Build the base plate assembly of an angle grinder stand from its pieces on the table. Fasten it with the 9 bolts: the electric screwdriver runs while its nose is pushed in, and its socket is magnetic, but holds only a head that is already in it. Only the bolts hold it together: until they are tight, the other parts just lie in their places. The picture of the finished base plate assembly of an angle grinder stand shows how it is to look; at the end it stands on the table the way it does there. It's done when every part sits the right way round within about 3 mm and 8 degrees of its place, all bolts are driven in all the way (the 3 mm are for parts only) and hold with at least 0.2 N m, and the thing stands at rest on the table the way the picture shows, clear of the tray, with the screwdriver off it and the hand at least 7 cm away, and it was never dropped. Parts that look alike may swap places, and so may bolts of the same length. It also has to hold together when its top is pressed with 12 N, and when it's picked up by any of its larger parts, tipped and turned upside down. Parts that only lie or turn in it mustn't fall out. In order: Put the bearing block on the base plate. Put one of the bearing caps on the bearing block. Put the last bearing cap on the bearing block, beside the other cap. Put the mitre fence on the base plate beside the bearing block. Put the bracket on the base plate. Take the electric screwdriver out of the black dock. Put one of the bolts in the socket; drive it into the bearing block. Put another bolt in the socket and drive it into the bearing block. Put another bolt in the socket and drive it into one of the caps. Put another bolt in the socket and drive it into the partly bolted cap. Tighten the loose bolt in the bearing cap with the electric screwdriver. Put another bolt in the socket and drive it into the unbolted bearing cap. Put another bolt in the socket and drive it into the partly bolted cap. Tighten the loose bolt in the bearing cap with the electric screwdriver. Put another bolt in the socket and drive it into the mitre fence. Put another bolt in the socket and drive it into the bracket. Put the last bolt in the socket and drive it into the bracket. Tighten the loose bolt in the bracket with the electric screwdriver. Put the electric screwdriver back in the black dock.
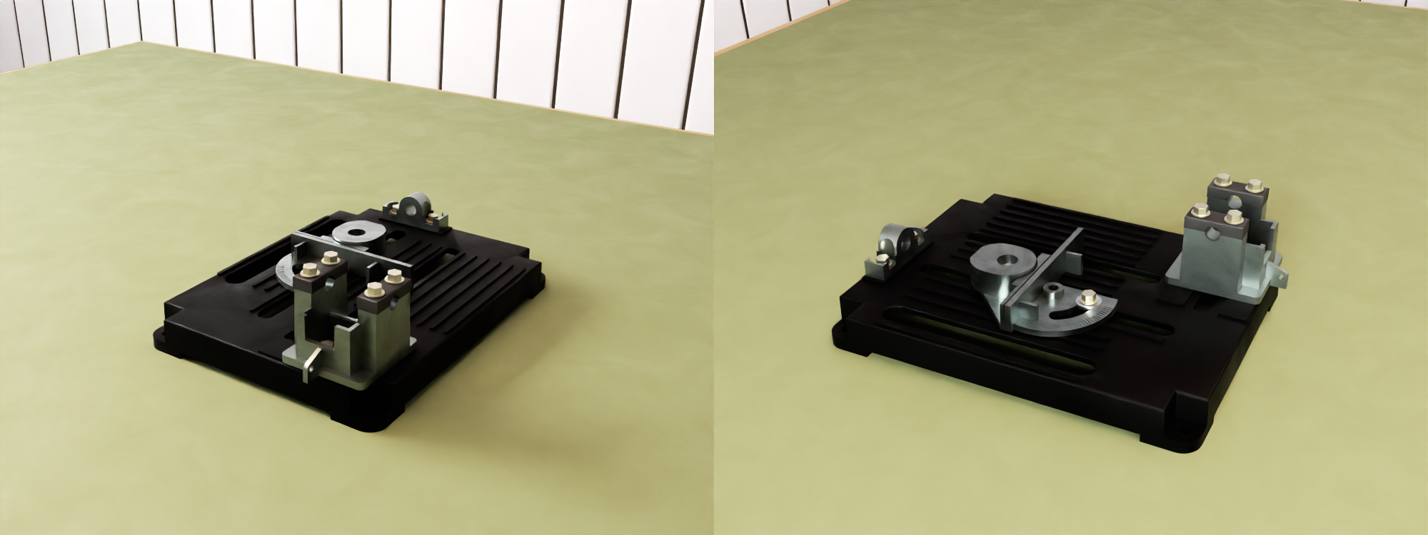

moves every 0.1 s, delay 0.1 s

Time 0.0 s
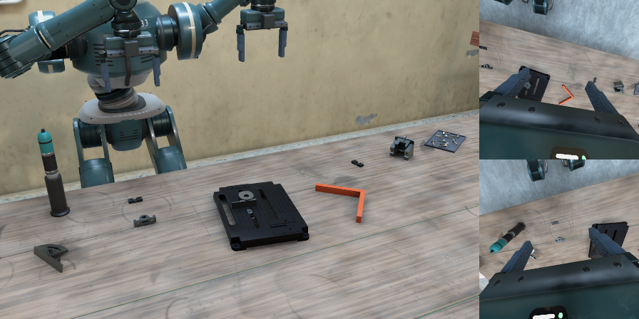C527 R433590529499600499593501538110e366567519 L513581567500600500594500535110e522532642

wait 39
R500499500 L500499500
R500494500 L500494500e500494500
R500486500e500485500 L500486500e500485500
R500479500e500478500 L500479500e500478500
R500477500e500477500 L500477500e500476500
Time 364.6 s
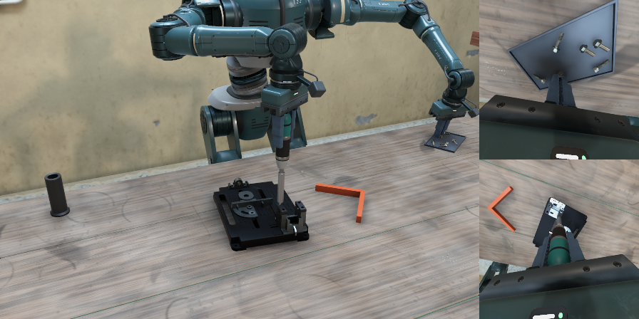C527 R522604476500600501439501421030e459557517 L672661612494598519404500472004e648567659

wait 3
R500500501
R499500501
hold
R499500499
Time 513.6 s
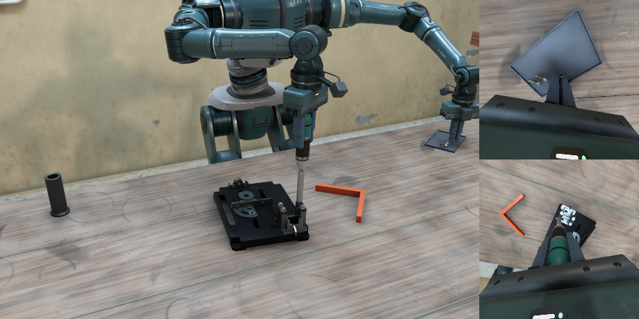C527 R534606479501600500439500421030e468559517 L676658599500600500600500505004e648570658

hold
hold
R500504500
hold
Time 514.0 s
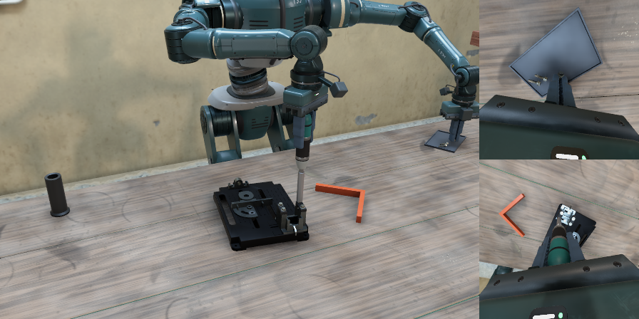C527 R534606479501600500439500421030e468559517 L676658599500600500600500505004e648570658

R501504500
hold
R500504500
hold
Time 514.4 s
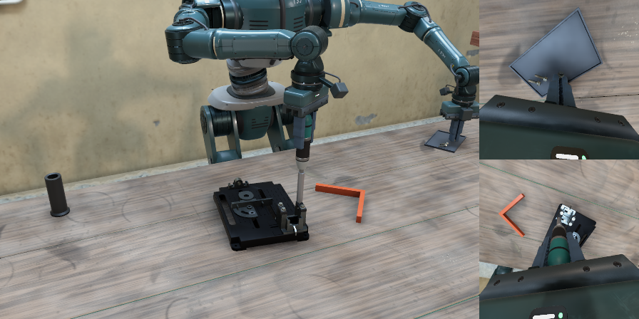C527 R534606479501600500439500421030e468559517 L676658599500600500600500505004e648570658

R500505500
hold
R500505501
hold
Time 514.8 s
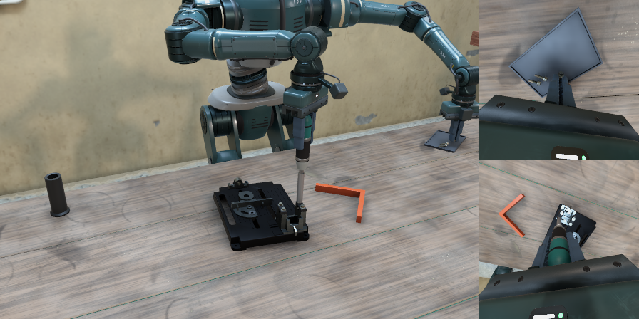C527 R534606479501600500439500421030e468559517 L676658599500600500600500505004e648570658

hold
R501504500
hold
R500504500
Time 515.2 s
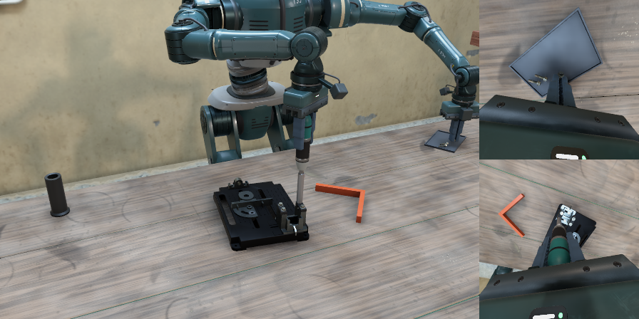C527 R534607479501600500439500421030e468559517 L676658599500600500600500505004e648570658

R500504500
hold
hold
hold
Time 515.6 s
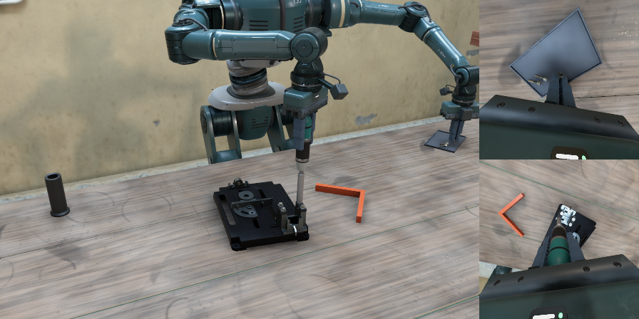C527 R534607479501600500439500421030e468559517 L676658599500600500600500505004e648570658

hold
hold
hold
hold
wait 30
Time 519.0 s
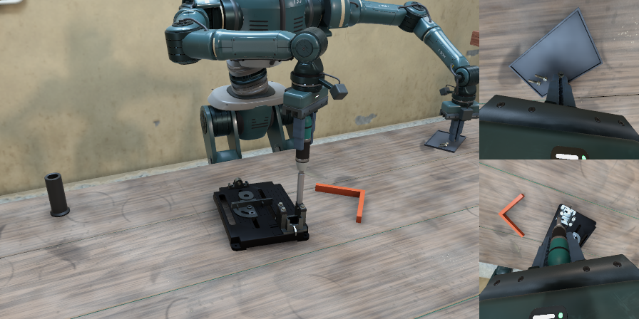C527 R534607479501600500439500421030e468559517 L676658599500600500600500505004e648570658

hold
hold
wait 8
L499500499
R500502501 L495497497500502500500
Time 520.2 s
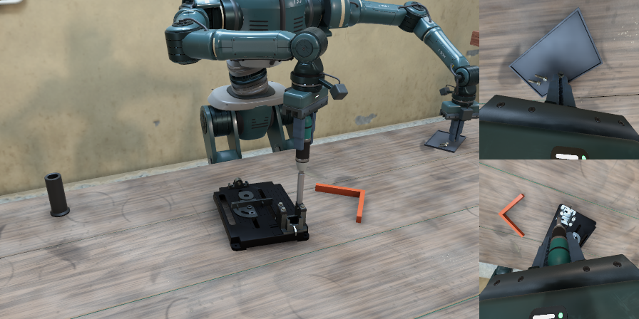C527 R534607479501600500439500421030e468559517 L676658599500600500600500505004e648570658

R500500501 L490494495499504501500
R500496500 L482489491497511503500
R501492501 L475487487496518504500
R503484505 L472488485494525505500
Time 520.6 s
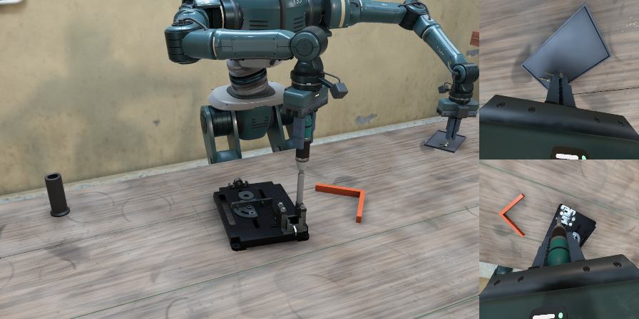C527 R534606479501600500439500421030e468559517 L670655596497600498600503494004e648568659

R506477512 L473490485491530506500
R512479521 L474492486490532507500
R517484530 L474494486489532506500
R521487538 L474495486488531505500
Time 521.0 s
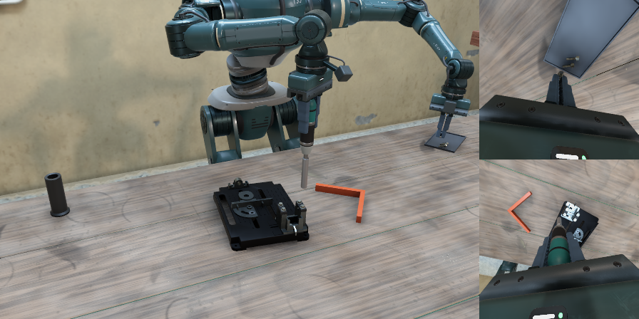C527 R539598487501600500439501421030e470555517 L658651590484598488584507447004e648566660

R522489544 L473495486487531504500
R522490546 L471494485486531503500
R522491546e514492502 L470495483485531502500
R522491545 L470495483484531501500
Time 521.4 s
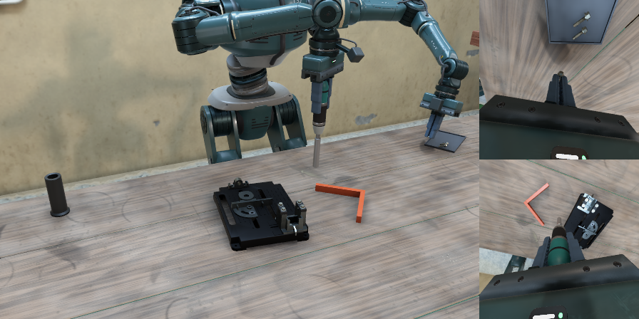C527 R548594506501600500439501421030e474553517 L647649583472594479552496415004e648566660

R523493544 L469495483483530501500
R523494544 L468495482482529500500
R522496544 L468495481481528499500
R520497540 L469494482480528499500e501503495
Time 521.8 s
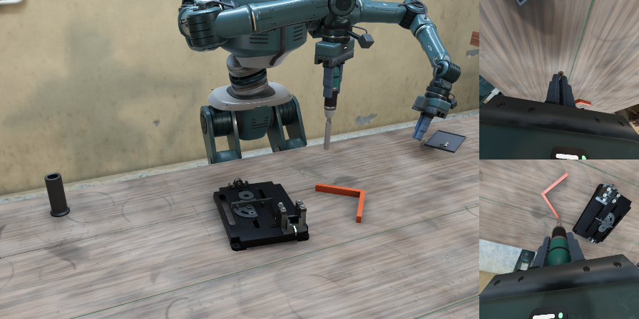C527 R558591524501600500439501421030e484550519 L634647576461587470512472405004e648568659

R517499533 L468494483479527498500
R511501522 L468494482478526497500
R506502513 L466495482478526497500
R502500505 L466494481477525496500
